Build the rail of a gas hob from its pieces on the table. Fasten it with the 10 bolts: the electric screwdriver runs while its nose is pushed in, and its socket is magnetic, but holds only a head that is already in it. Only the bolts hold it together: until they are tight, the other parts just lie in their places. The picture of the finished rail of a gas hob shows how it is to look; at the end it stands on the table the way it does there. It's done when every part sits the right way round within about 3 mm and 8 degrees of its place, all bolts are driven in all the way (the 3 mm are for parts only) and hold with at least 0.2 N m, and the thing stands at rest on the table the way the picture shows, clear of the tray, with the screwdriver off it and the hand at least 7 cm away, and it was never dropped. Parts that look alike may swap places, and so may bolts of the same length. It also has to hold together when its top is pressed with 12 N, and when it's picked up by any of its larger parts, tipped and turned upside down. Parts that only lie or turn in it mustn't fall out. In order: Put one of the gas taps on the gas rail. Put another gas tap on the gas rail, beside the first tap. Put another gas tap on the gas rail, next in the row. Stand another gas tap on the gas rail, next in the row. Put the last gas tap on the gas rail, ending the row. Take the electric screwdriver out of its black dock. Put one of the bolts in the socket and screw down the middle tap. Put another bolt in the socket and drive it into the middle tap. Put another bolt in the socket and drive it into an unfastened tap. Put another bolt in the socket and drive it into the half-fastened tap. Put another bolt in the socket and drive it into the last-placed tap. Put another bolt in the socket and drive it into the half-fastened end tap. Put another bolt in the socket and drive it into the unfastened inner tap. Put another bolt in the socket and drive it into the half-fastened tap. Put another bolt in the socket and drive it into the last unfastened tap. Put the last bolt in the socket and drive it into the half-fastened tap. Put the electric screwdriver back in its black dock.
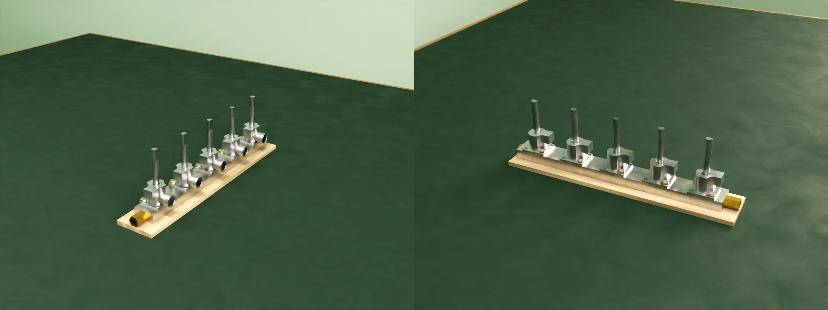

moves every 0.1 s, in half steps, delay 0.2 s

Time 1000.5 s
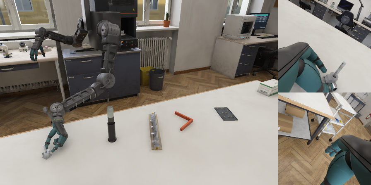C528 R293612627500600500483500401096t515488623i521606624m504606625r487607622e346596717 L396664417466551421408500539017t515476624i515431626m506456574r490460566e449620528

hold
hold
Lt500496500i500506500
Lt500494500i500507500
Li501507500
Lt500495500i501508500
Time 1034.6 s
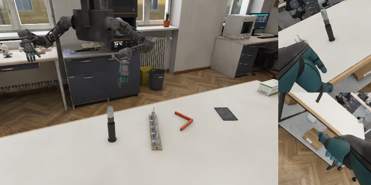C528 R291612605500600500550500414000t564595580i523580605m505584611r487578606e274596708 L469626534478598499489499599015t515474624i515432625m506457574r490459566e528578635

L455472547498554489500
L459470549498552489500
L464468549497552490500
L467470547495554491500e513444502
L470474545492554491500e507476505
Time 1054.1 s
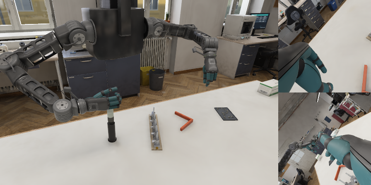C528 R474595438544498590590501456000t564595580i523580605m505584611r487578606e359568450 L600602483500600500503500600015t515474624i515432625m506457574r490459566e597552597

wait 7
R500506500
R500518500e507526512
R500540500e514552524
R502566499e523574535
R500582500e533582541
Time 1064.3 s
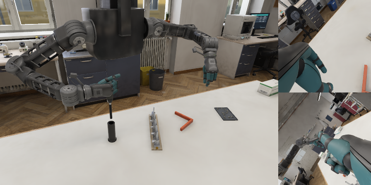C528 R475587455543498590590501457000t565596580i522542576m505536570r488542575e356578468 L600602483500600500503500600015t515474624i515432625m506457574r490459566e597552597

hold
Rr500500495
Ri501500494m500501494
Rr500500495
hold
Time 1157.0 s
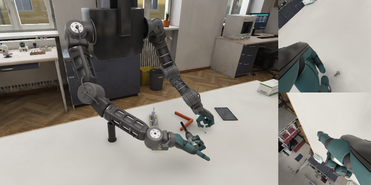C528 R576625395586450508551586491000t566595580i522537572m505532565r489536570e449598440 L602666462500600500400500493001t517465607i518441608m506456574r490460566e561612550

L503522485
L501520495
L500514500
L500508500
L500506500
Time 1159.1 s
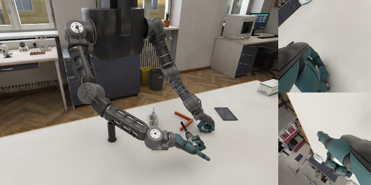C528 R576625395586450508551586491000t566595580i522537572m505532565r489536570e449598440 L603671458500600501400500494000t517460606i520447608m506456568r490460560e560612546

L500468500t501498498m500500497e511494503
L500472500t500498499i500503498m500499498
Lt500499499i500502498r500498499
Lr500499500
Lt500499500m500500501
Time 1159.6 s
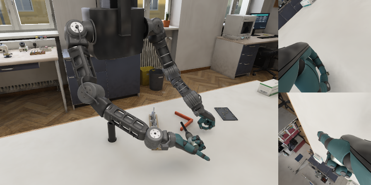C528 R576624395586450508551586491000t566595580i522537572m505532565r489536570e449598440 L603664458500600500400500494000t517460606i519447608m506456564r490459557e562612547

Li500502499m500500502r500500502
hold
Lm500500502r500501502
hold
hold
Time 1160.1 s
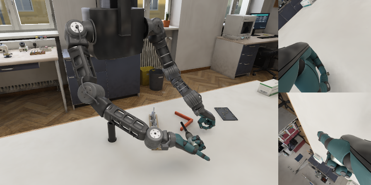C528 R576625395586450508551586491000t566595580i522537572m505532565r489536570e449598440 L603664459500600501400500494000t517460606i519447608m506456566r490458559e562612547

Lm500500501
hold
Lr500500501
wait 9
Lm500500501
hold
hold
L495496499497500499500
L487492498496500500500
L475486496490502499500
L462482494484504500500
L444476495479506500500
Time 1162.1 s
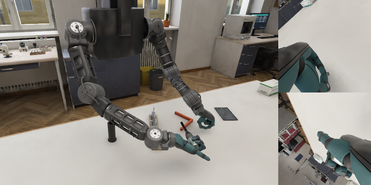C528 R576625395586450508551586491000t566595580i522537572m505532565r489536570e449598440 L600663458501600497400500494000t517460606i519447608m507456568r490459560e560612549

L430466494474508499500
L416462491468508497500
L407462491467508498500e471510549
L409464486467510498500
L418466483468508497500
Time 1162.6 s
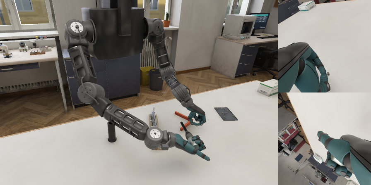C528 R576625395586450508551586491000t566595580i522537572m505532565r489536570e449598440 L580654455501596472400501501000t517460606i519447608m507456568r490459560e553615561

L431470480474506499500
L444476479478506499500
L461480481484506500500e491500505
L474486483488504500500
L488490486493502500500
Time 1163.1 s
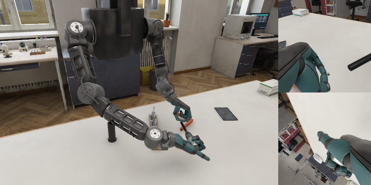C528 R576625395586450508551586491000t566595580i522537572m505532565r489536570e449598440 L563646450500588452400503506000t517460606i519447608m507456568r490459560e547617566

L493496488
hold
hold
hold
hold
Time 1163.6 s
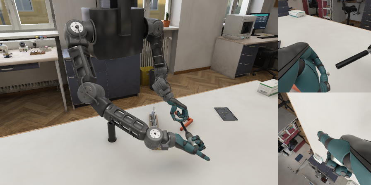C528 R576625395586450508551586491000t566595580i522537572m505532565r489536570e450598440 L561645447499586448400503508000t517460606i519447608m507456568r490459560e546617564

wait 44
L501496497497500499500
L500494496493500500500
L499492494487500501500
L499488491479500500500
L501488490479500500500
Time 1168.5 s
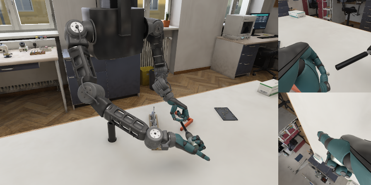C528 R576625395586450508551586491000t566595580i522537572m505532565r489536570e449598440 L561644446499584445400504508000t517460606i519447608m507456568r490459560e546617565

L501490490482500501500
L499492491488500500500
L500496493
L500500496
hold
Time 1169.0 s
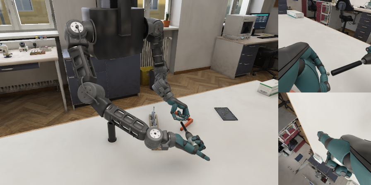C528 R576625395586450508551586491000t566595580i522537572m505532565r489536570e449598440 L561641443499575434400505507000t517460606i519447608m507456568r490459560e546616568

hold
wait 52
L499500498503500501500i501503498m500500499r500500499
Lt501498499i501504497m500500498r500499498
L500500496507500500500
L500498496512500500500m500500498r500499498
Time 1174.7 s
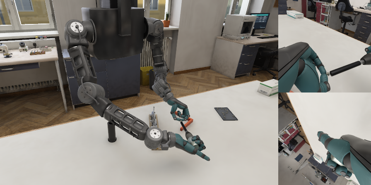C528 R576625395586450508551586491000t566595580i522537572m505532565r489536570e449598440 L561641443499576435400504507000t517460606i519447608m507456567r490459560e545617567

L500498496512500500500
L498498497507498500500
L498498497t500497500m500500499e505500488
L500498496502500499500
Rr500501495 L502500496
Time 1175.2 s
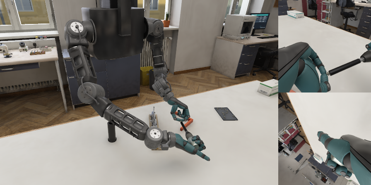C528 R576625395586450508551586491000t566595580i522537572m505532565r489536570e450598440 L560641442499580440400503506000t518461606i519447607m507456565r490457558e545617563

L503502498t500498499
L503502498
L503502498
L503502498503498501500
L502504499505496501500
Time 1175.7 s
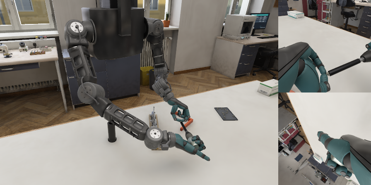C528 R576625395586450508551586491000t566595580i522537572m505532565r489536570e450598440 L561641442499581441400504507000t517460606i519447607m507456564r490457558e546617562

L501500497513492502500
L499498498520488502500
L496494498523486503500e497502451
L497492499523486503500e511496447
Rr500501494 L500494500517490502500
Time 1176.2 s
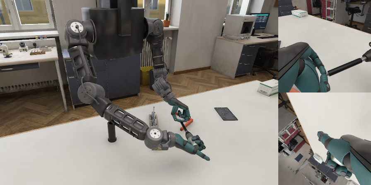C528 R576625395586450508551586491000t566595580i522537572m505532565r489536570e449598440 L561642442502587450400502500000t517461606i519447607m507456564r490457558e544618555

L500496500
hold
hold
hold
hold
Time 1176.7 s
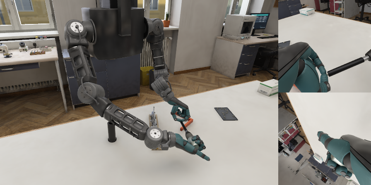C528 R576625395586450507551586492000t566595580i522537572m505532565r489536570e449598440 L561641442503591459400501494000t518461606i519447607m507456564r490457558e545617550

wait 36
Lt500498500i501503498
Lt500499500m500500501r500500501
L499500503i500502499m500500502r500501502
L501502509m500500503e508500509
L499502519m500500503r500501502
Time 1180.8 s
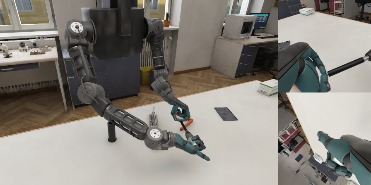C528 R576625395586450508550586491000t566595580i522537572m505532564r489536570e449598440 L561641442503591459400501494000t518461607i520447607m507456565r490458558e545617550

L499502526i500501500m500500503r500501502
L499506526
L499504519m500500502r500500502
L502502511
Lr500500501
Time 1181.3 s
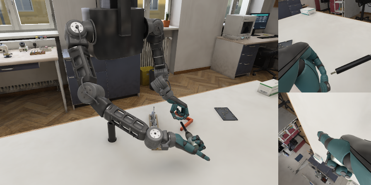C528 R576625395586450508551586491000t566595580i522537572m505532564r489536570e449598440 L560642448503591459400501494000t518461607i519448607m507456569r490459561e546617556

hold
Lt500499499m500500501
hold
Lr500500501
hold
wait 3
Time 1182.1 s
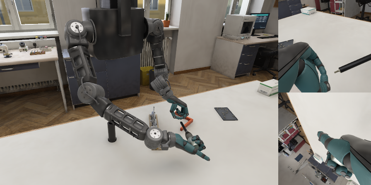C528 R576625395586450508551586491000t566595580i522537572m505532564r489536570e449598440 L561642449503591458400501494000t518460606i519448607m507456571r490459563e546617556

hold
hold
hold
hold
hold
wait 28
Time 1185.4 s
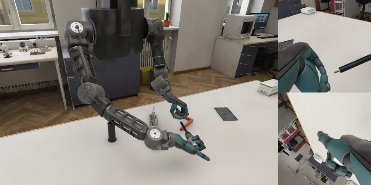C528 R576625395586450508551586491000t566595580i522537572m505532564r489536570e449598440 L561642449503591458400501494000t518460606i519448607m507456571r490459563e546617556

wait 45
R497492506497496499500e492498493 L498502504500506500500t500500499i500499500m499500501
R494480517491492496500 L493504508500514500500t500502500i500496500m499500502r500501502
R486464536482488492500 L488508519500526500500t500504500i499494500r500501503
R479448556472482488500 L482510529502538499500m500500502
R467442567467476487500e445510493 L479512535502546499500m500500502e552476569
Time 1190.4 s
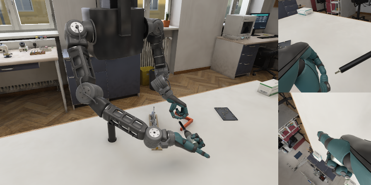C528 R574620399584448516554583487000t566595580i522537572m505532564r489536570e446599439 L559642450499591458400501505000t518462606i519444607m506456572r490460565e549617561

R459442572463474484500e442508492 L475514537502550499500
R452446574461474481500 L476514539502552499500
R449448576461474481500 L477514541503554501500
R449450576463474480500e452504500 L477512541503554501500
R449452576462476478500 L476510535500552500500
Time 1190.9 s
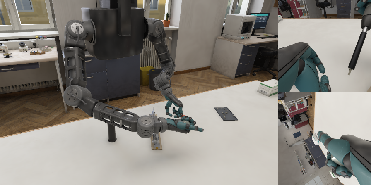C528 R563606420568448552570567475000t566595580i522537572m505532564r489536570e430602439 L552646461482592465413501549000t518464606i518442608m506456574r490460566e563608579

R446460575462476478500 L476512535500552500500
R442470575462476478500e458502503 L475512537503552501500e567436524
R437476575462476478500 L476510535503554501500
R434480577464478477500 L477510532502554499500
R431482577463478475500 L474510531502550499500
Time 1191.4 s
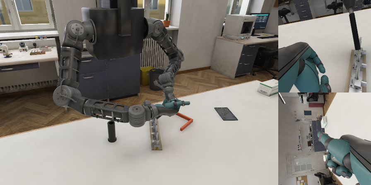C528 R547596442545461581586542472000t566595580i522537572m505532564r489536570e418603440 L545649472468593479447500585000t518464606i518442608m506456574r490460566e580592587

R432484574463476475500e459498505 L476510530501546502500
R433486571465476476500 L483510523501536502500
R432492570467476475500 L492508514500524500500
R440506565469480479500 L495504507500514500500
R456520556475482480500 L498502504
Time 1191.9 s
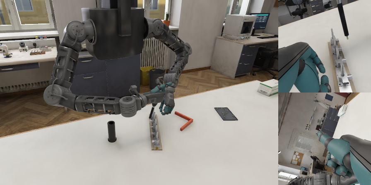C528 R527594463520483597597513482000t566595580i522537572m505532564r489535570e406603443 L539652479463593493481500598000t518464606i518442608m506456574r490460566e590582586

R479532535483488487500
R499542519492494493500e508506507
R506538506496496498500
R503526501497498499500
R501512497
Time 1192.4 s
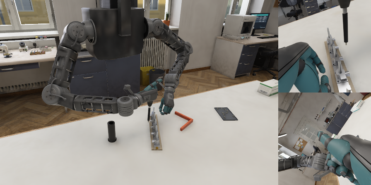C528 R522603472510495599600501490000t566595580i522537572m505532564r489535570e405605446 L539652480463593494483500599000t518464606i518442608m506456574r490460566e590582586

R500504500 L500500500
hold
hold
hold
hold
R499498498497500499500
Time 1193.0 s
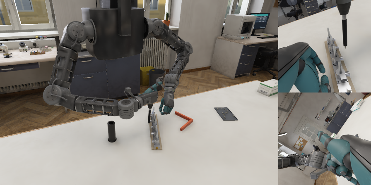C528 R522604472510495599600501490000t566595580i522537572m505532564r489535570e405605447 L539652480463593494483500599000t518464606i518442608m506456574r490460566e590582586

hold
R502500499
hold
hold
hold
hold
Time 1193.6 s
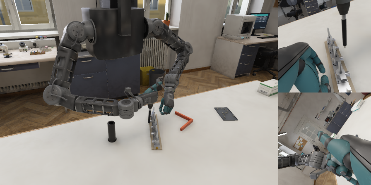C528 R522604471510496599600501490000t566595580i522537572m505532564r489535570e405605446 L539652480463593494483500599000t518464606i518442608m506456574r490460566e590582586

hold
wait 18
L501500497
L504496491502506499500
L507488480506516499500
L510480462508530498500
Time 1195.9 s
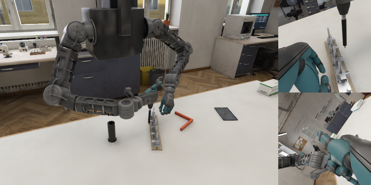C528 R522604472510496599600501490000t566595580i522537572m505532564r489535570e405605446 L539652479463593494484500599000t518464606i518442608m506456574r490460566e591582585

L513476446510542497500
R499498498 L516472440511550496500
L516470440511552496500
L516466440511554496500
L514464441514554496500
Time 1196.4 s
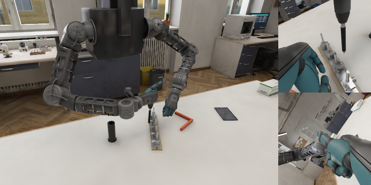C528 R522604471510496599600501490000t566595580i522537572m505532564r489535570e405605446 L543646466469594517522490597000t518464606i518442608m506456574r490460566e597581564

L516464440513554495500
L513468439511554496500
L510472441511552496500
L508476447511546496500
L508484458508534498500
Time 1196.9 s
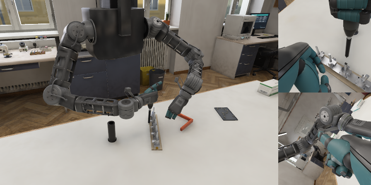C528 R522604471510496599600501490000t566595580i522537572m505532564r489535570e405605446 L547638453484591538562479576000t518464606i518442608m506456574r490460566e594580535

L506490474505522497500
L501496490503512498500
L501498497
hold
hold
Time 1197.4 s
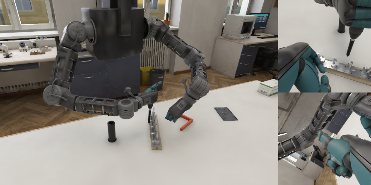C528 R522604471510496599600501490000t566595580i522537572m505532564r489535570e405605446 L549634445496589545578474558000t518464606i518442608m506456574r490460566e590578522

hold
hold
hold
hold
hold
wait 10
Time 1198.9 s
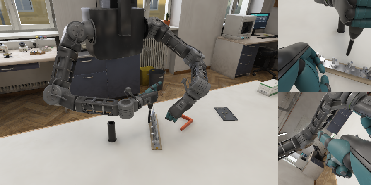C528 R522604471510496599600501490000t566595580i522537572m505532564r489535570e405605446 L549634445496589545577474558000t518464606i518442608m506456574r490460566e590578522

hold
hold
hold
hold
hold
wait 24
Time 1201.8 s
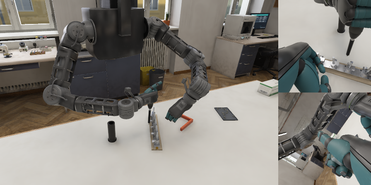C528 R522604471510496599600501490000t566595580i522537572m505532564r489535570e405605446 L549634445496589545577474558000t518464606i518442608m506456574r490460566e590578522

hold
hold
hold
hold
hold
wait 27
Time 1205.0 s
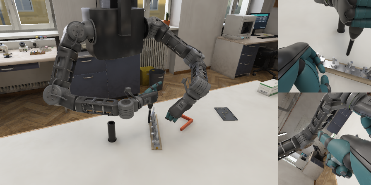C528 R522604471510496599600501490000t566595580i522537572m505532564r489535570e405605446 L549634445496589545577474558000t518464606i518442608m506456574r490460566e590578522

hold
hold
hold
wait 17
R503502501
R507504500
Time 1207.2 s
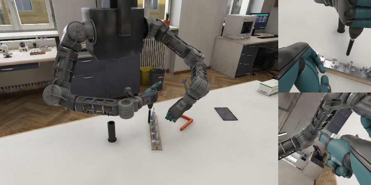C528 R522604471510496599600501490000t566595580i522537572m505532564r489535570e405605446 L549634445496589545577474558000t518464606i518442608m506456574r490460566e590578522

R514506501
R521506500497500499500
R522506501
R518510503497502499500
R512510505
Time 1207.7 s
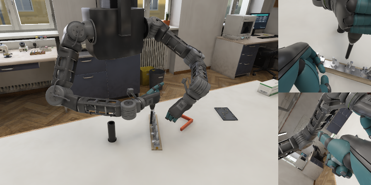C528 R526606472510497599600500490000t566595580i522537572m505532564r489535570e409606447 L549634445496589545577474558000t518464606i518442608m506456574r490460566e590578522

R507508505
R505508504497500502500
R504510502
R504512502497500502500
R502512503
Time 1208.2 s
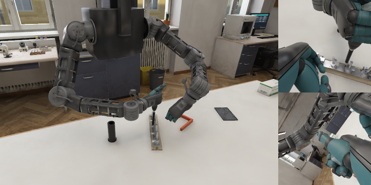C528 R528609473510498599599501490000t566595580i522537572m505532564r489535570e411607447 L549634445496589545577474558000t518464606i518442608m506456574r490460566e590578522

R501510502
R502510499
R503508501
R505506504
R505504504
